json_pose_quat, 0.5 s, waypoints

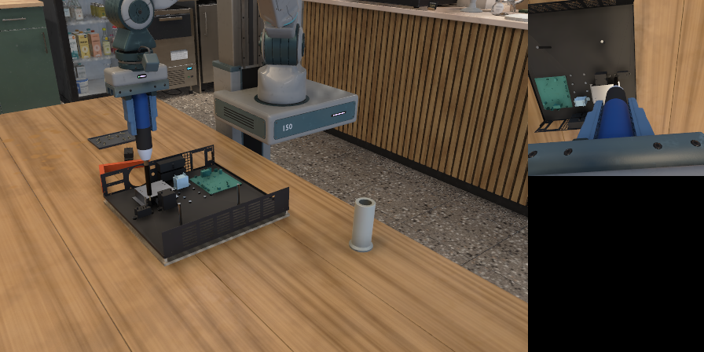R 269 -526 977, 0 -1 -100, 2 -100 1, 33. Base. Camera 1146 -868 1304, -72 54 -43, 59 81 0
{"arm": {"position": [0.269, -0.526, 0.977], "rotation": [0.004, 1.000, 0.012, 0.002], "gripper": 0.033}, "base": [0.000, 0.000, 0.000]}

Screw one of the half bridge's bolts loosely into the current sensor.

{"arm": {"position": [0.269, -0.525, 0.955], "gripper": 0.023}}
